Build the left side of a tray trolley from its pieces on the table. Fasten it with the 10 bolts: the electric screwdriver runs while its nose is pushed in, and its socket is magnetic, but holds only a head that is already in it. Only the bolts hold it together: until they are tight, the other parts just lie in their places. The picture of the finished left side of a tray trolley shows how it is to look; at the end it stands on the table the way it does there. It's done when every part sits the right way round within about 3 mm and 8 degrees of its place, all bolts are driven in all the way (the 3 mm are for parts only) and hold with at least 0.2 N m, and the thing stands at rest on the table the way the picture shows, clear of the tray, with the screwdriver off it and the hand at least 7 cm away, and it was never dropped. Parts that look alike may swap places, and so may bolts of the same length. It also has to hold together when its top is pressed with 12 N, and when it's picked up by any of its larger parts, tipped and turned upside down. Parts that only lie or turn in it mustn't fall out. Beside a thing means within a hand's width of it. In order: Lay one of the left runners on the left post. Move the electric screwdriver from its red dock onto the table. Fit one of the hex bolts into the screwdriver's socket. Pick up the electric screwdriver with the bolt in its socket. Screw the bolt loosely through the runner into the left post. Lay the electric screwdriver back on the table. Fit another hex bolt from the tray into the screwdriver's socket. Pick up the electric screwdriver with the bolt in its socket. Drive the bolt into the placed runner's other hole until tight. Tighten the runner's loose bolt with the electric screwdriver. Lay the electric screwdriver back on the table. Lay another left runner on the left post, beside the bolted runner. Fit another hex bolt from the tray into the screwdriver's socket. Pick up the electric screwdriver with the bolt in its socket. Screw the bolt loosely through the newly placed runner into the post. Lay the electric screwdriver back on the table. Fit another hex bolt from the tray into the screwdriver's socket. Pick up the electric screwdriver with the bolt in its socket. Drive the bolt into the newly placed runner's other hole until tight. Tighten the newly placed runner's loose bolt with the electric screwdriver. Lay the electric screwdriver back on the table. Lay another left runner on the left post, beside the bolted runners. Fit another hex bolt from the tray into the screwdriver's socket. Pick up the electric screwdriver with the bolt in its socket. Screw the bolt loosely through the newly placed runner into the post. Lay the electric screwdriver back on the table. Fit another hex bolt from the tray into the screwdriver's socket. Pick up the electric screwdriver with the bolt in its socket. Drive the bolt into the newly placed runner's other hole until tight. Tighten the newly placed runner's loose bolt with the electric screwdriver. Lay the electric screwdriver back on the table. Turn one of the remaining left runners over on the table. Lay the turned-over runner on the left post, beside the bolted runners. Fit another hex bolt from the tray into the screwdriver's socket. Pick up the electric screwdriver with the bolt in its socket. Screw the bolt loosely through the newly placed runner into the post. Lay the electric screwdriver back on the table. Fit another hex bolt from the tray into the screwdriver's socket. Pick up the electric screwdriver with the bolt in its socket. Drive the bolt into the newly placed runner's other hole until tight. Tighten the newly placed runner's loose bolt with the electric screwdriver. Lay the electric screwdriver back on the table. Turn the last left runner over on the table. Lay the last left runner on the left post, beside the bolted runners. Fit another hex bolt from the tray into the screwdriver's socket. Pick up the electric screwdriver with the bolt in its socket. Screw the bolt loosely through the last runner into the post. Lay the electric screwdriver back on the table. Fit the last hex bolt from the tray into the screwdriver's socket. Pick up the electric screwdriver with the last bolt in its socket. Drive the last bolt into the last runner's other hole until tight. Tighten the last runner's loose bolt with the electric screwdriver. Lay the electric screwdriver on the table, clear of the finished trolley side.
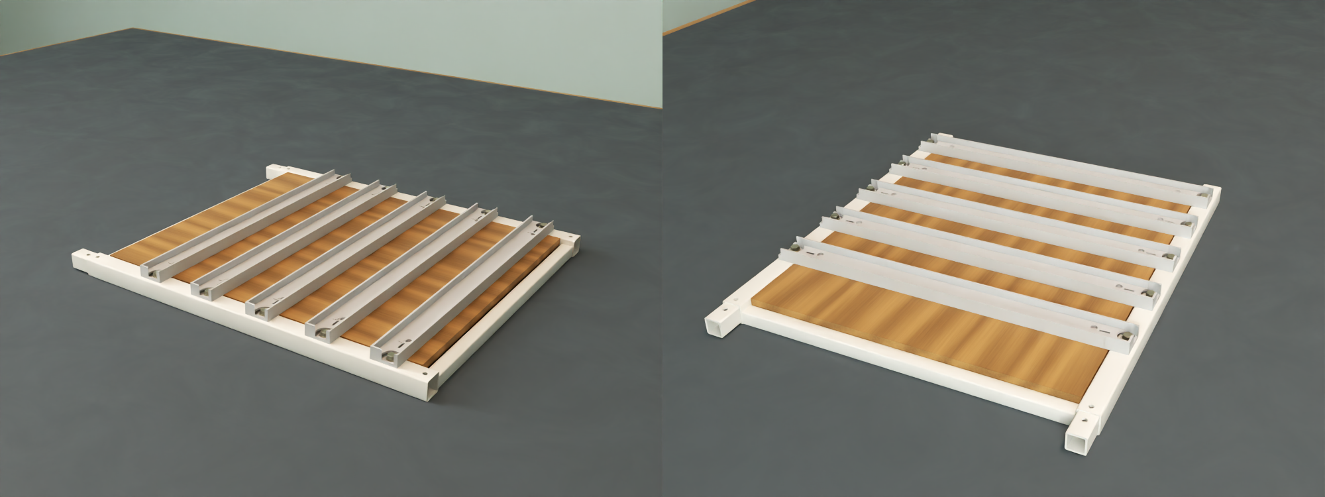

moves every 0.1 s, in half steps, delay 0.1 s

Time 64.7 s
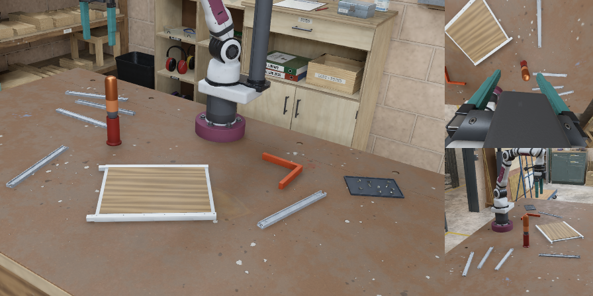C527 R422585562500600499414500552080

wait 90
R504500498500498500500
R511498494500494500500
R525502488500488500500
R545516479500480500500
R558526470500472500500
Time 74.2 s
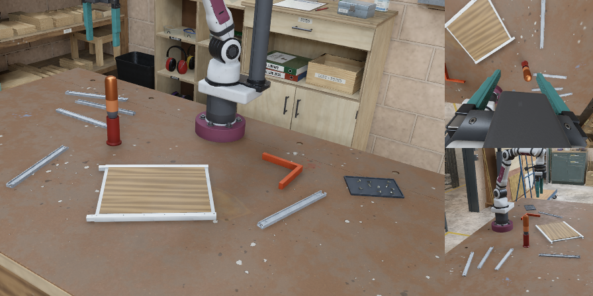C527 R427586559499600499410500544080

R569534464500462500500
R578540460499456499500
R581544460500454497500
R579544462500454497464
R579544462499452499500
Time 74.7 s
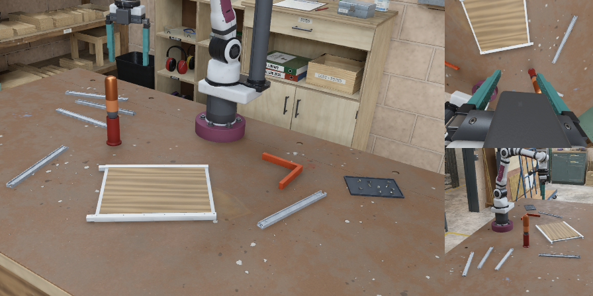C527 R448597549500600499400500506080

R578544460499450499500
R575542461500448497500
R574542462500448497500
R574542462499448499500
R574542462499448499500
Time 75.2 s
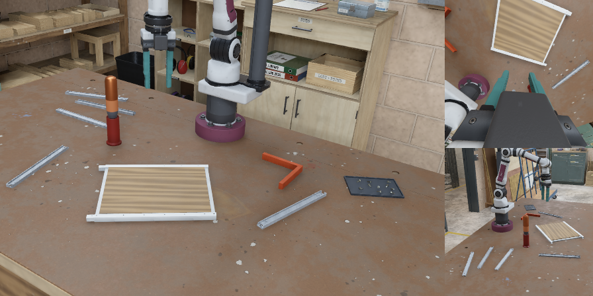C527 R468609539500600500409500459044

R574540462497448497500
R574540462497446497500
R574540462500446497500
R574540462500446497500
R574540462499446499500
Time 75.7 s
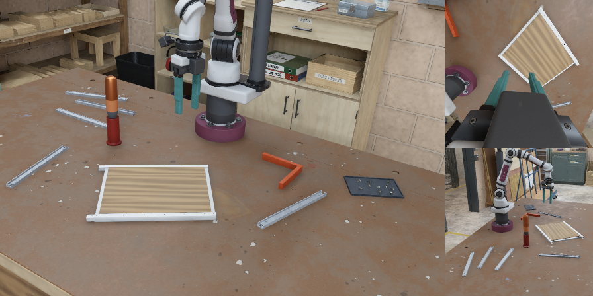C527 R488620529500600500439500421044

R574540462499446499500
R575540461497446497500
R576540462497446497500
R576540459499446499500
R576542459500446497500
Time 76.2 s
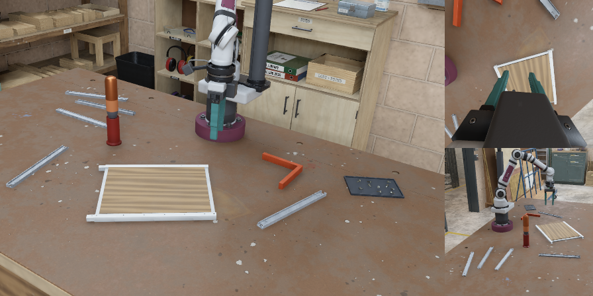C527 R508631519500600501485501401044

R576542459498448496500
R578542460497448497500
R579542459497450497500
R580542455499450499500
R579542456499452499500
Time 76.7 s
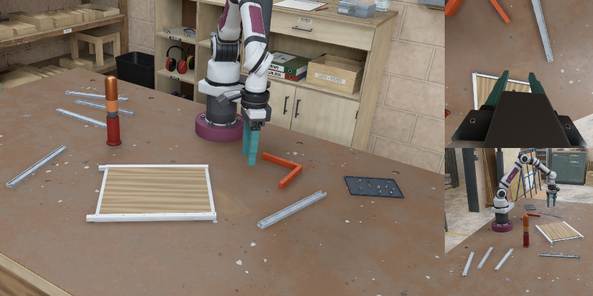C527 R529642509500600501532501405044

R578544458497454497500
R576544459498458496500
R569542464497464497500
R554538471497472497500
R537532480499482499500
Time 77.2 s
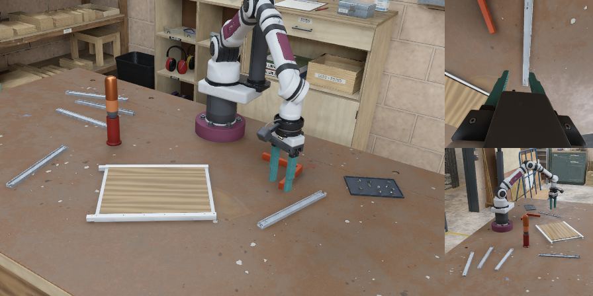C527 R547653500500600501563501422044

R519524488499490499500
R505516494
hold
hold
hold
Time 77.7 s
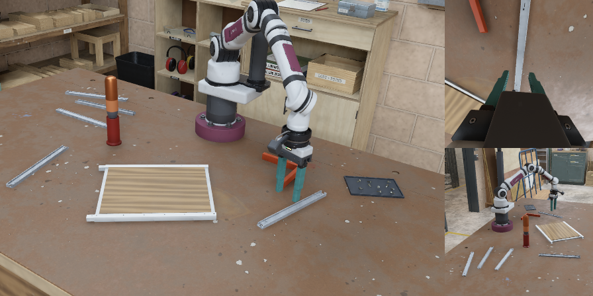C527 R549657498500600501566500425044

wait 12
R500502500500500500490
R500510500
R500522500
R500536500
R500544500
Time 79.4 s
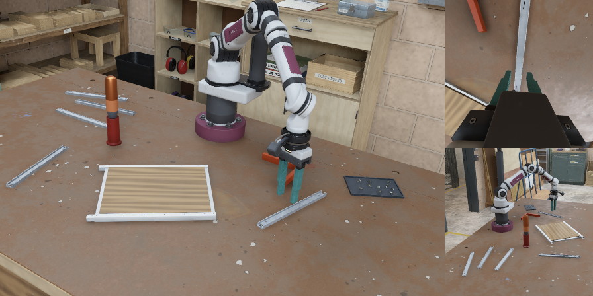C527 R549660498500600500566500425034

R500542500
R500534500
R500522500
R501512499
R500506500
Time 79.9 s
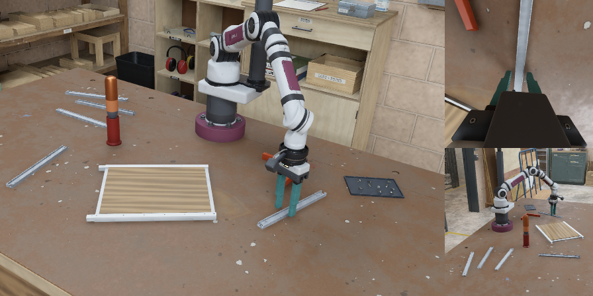C527 R549669498500600501566500425034

hold
hold
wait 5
R500502500
R500504500
R501504499
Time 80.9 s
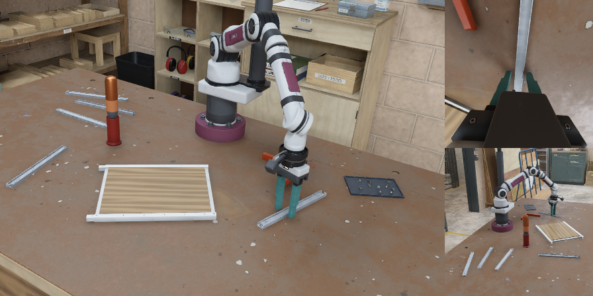C527 R549670498500600500566500425034

R501504499
R500506500
hold
R500504500
R500500500
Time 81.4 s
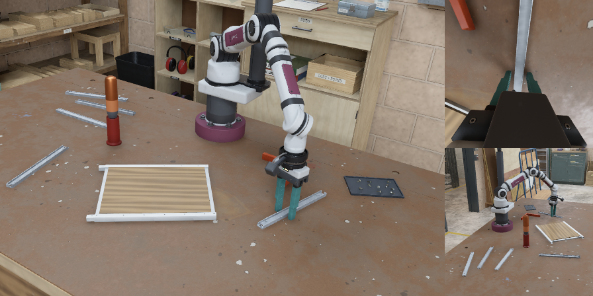C527 R550671498500600500566500425034

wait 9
R499498499
R499498499499498499466
hold
R500500500501500499500
hold
hold
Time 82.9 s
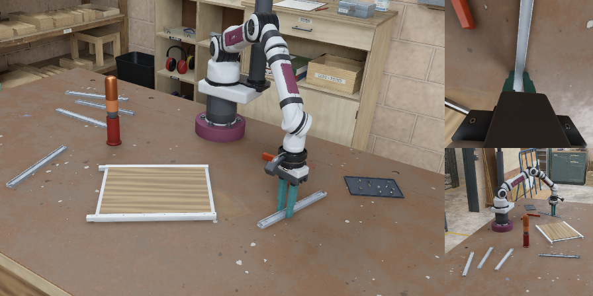C527 R549671498501600500567499426018

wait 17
R501498501
R501488501
R493478502500504500500
R472472504500514500500
R449472510500524500500
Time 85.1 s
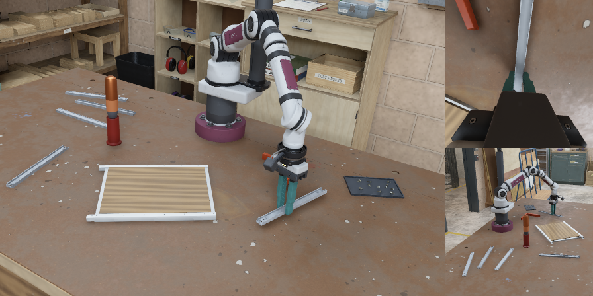C527 R547667498502600500563499423018

R428480515501536501500
R412488519501546501500
R406492519501550501500
R407494517501554501500
R410496517503556503500
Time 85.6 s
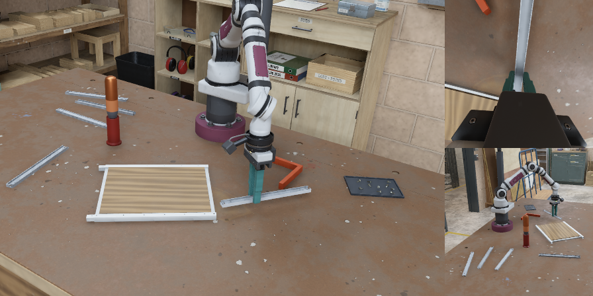C527 R525663503503600499527499404018

R412496519503554503500
R414494519500554503500
R414494519500556503500
R417492516501558501500
R417492516501558501500
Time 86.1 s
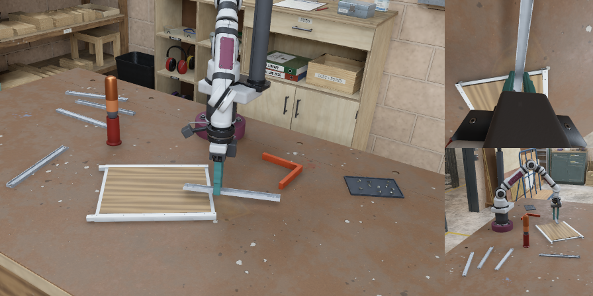C527 R502662507502600499476499403018

R417492516501558501500
R416494517501556501500
R414494519501556501500
R414492519501558501500
R413490520501558501500
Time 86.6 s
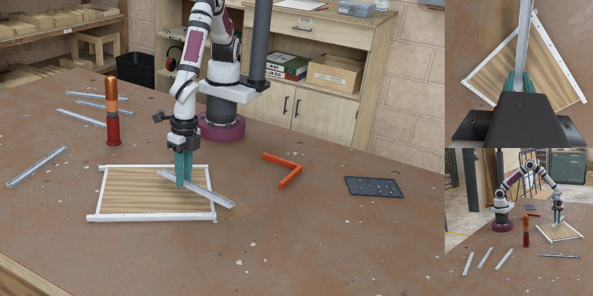C527 R480660512502600498430500428018

R412490519500556503500
R410492517500552503500
R410492517501552501500
R411492516501548501500
R417494516500542503500
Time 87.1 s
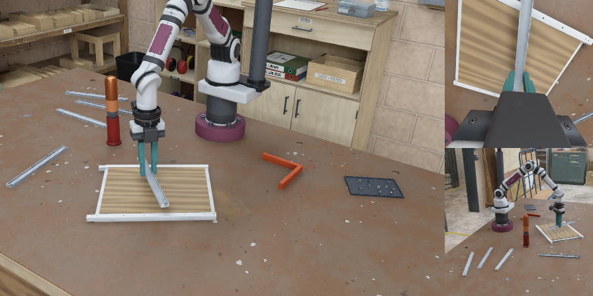C527 R456657516501600498405501469018

R431502512500534503500
R451508509501524501500
R473514505501512501500
R489512503
R496508502499502501500
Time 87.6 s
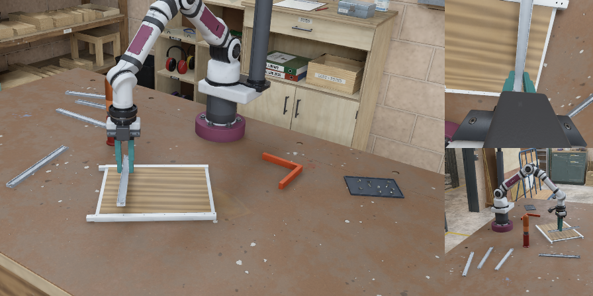C527 R445659518500600499401500487018

hold
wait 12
R500502500
R500508503
R502516507
R502520510
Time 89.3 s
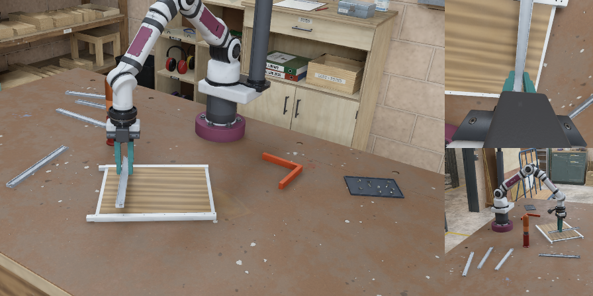C527 R445661519500600498401500488018

R502522510501500499500
R502520507
R502516504
R500512503
R500508500
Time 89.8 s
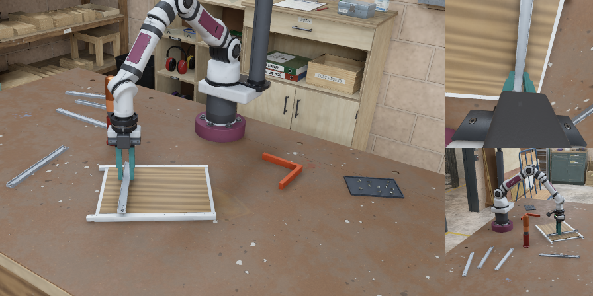C527 R445666521501600499401501488018

R499506499
hold
hold
R500500500500500500514
R500500500500500500512
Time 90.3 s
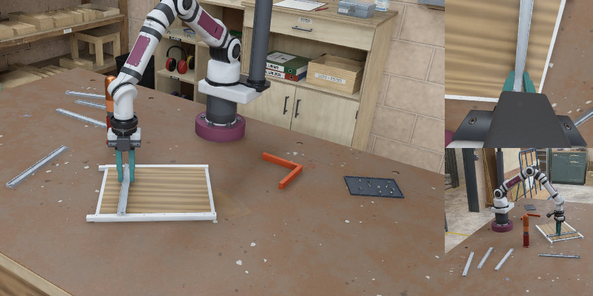C527 R445667521501600499401501488018

hold
hold
hold
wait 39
R500496500
R500486500
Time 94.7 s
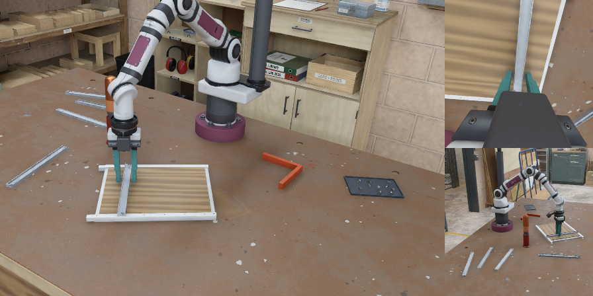C527 R445667521501600499401501488030

R500470500
R500450500500506503500
R499432501500514503500
R499414504502522504500
R497400506500528506534
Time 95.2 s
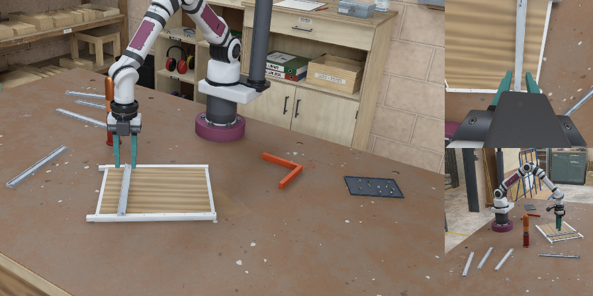C527 R445652521498600499400498497030

R496396507502534507500
R493398513502538507500
R492400517500542508500
R490408526499548510500
R484420540498552511500
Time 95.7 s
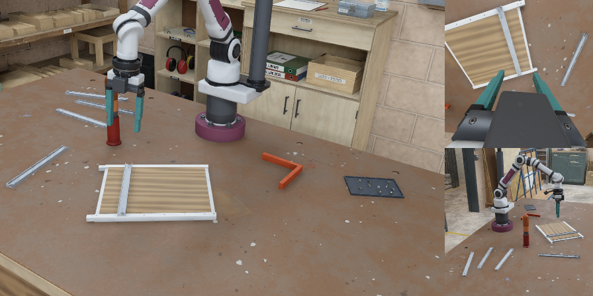C527 R443624525490599499406490533064

R479442555498556511500
R475466565498558514500
R474486569498556514500
R473496573495556514500
R473498573493556516500
